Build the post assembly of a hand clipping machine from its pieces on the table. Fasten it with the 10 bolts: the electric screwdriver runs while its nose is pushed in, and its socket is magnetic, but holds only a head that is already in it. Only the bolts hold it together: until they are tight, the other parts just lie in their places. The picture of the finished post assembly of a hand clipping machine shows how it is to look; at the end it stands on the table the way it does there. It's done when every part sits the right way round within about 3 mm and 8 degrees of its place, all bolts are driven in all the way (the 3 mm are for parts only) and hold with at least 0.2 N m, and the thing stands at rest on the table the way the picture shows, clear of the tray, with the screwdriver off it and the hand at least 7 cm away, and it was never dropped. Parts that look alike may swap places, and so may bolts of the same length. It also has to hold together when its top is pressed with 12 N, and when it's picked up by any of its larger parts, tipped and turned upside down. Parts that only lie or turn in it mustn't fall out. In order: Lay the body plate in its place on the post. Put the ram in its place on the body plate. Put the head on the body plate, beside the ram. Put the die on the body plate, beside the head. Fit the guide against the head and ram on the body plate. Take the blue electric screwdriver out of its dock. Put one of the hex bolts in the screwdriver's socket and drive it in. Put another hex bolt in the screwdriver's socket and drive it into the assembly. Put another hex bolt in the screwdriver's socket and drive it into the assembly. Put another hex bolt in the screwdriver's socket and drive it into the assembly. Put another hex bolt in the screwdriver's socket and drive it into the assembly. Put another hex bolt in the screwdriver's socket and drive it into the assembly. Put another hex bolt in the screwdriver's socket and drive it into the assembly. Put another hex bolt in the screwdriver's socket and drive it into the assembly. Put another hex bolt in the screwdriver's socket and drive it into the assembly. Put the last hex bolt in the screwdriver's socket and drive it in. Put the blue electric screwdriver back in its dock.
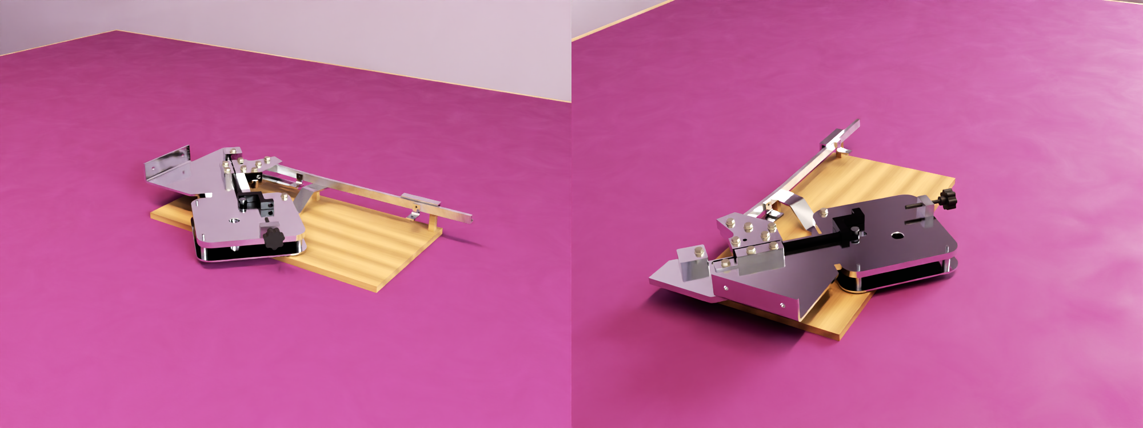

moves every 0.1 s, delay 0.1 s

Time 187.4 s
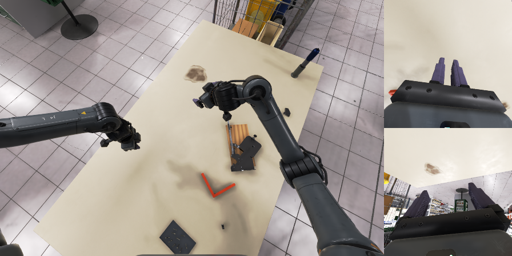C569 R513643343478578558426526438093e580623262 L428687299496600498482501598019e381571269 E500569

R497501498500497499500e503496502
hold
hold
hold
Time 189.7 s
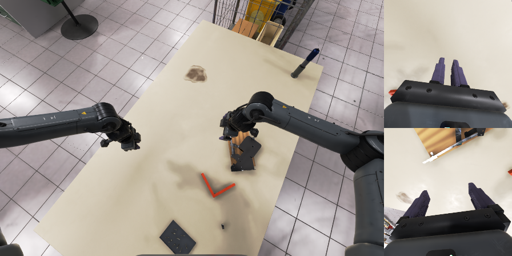C569 R541677316492597524482522404093e608594268 L428687299496600498482501598019e381572269 E500569

R547518471489499494500e517481493
R542514474490499495500e513484493
R534511478492500496500e511488494
R526507483494501497500
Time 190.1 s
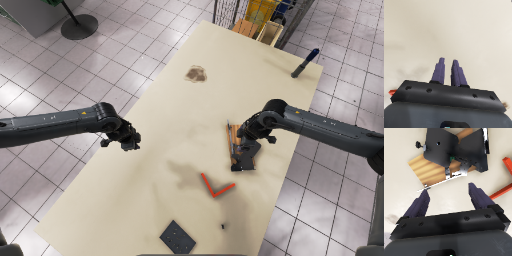C569 R561684304501600509485509402093e615586265 L428687299496600498482501598019e381572269 E500569

R517504488495500499500e505494497
R508502494
hold
hold
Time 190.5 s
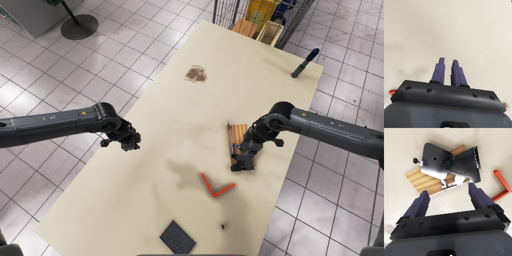C569 R567686300502600503485504401093e618582263 L428687299496600498482501598019e381571269 E500569

hold
hold
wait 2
B498498504
B495493511
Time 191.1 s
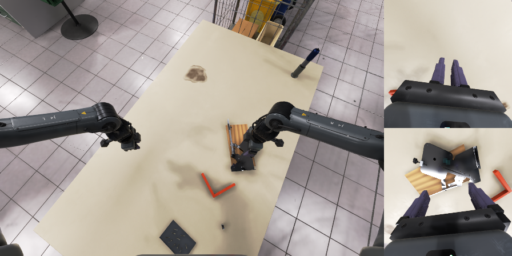C569 R567686300502600503485503401093e618582263 L428687299496600498482501598019e381571269 E500569

B490487520
B486481530
B482475538
B479470546
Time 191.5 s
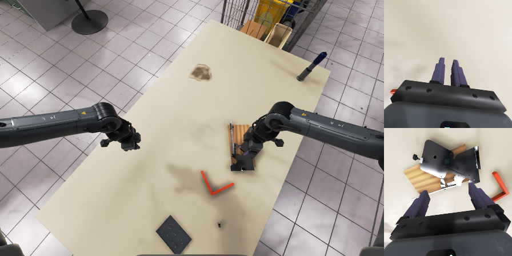C569 R567686300502600503484503401093e618582262 L428687299496600498482501598019e381571272 E500569

B476465554
B473461561
B470457566
B468453571
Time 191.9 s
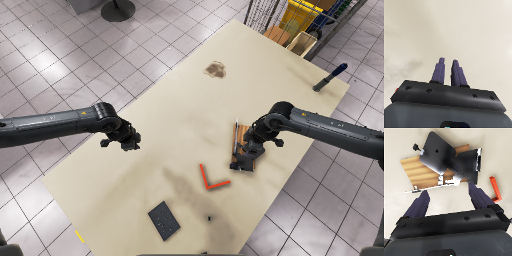C569 R567686300502600503485503401093e618582262 L428687299496600498482501598019e381571273 E500569

B467450575
B466449578
B465448579
B465447580
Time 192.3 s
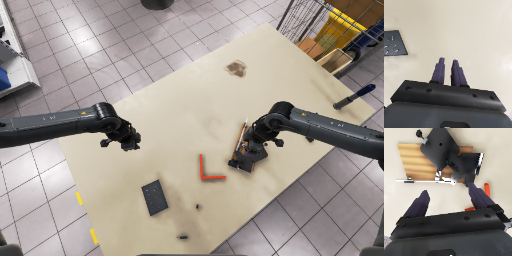C569 R567686300502600503484503401093e617582261 L428687299496600498482501598019e381571274 E500569

B465447580
B466449579
B467450576
B468453572
